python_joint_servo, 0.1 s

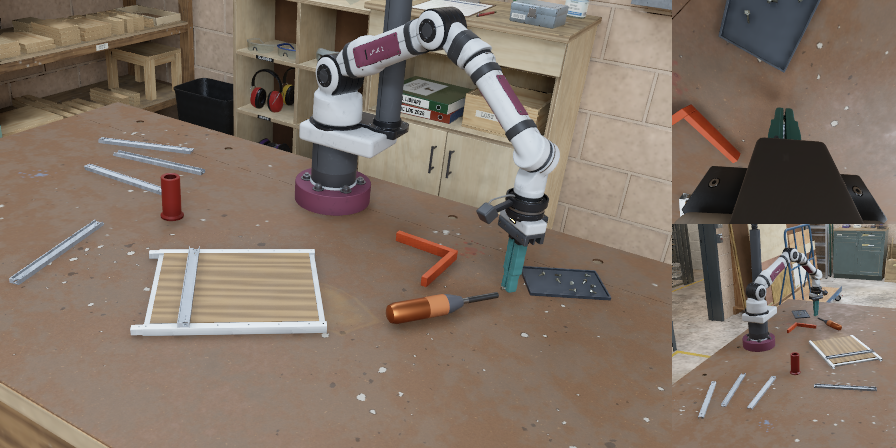R joints -71 56 73 -17 60 -88, 167 471 39, 1 0 -100, 60 80 0, 2. Camera 1260 739 690, -77 -44 -46, -52 85 6
arm.servo_j([-1.232, 0.971, 1.280, -0.292, 1.047, -1.535])
arm.gripper.move(0.002)

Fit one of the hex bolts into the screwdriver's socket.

arm.servo_j([-1.230, 0.985, 1.280, -0.287, 1.029, -1.536])
arm.gripper.move(0.000)
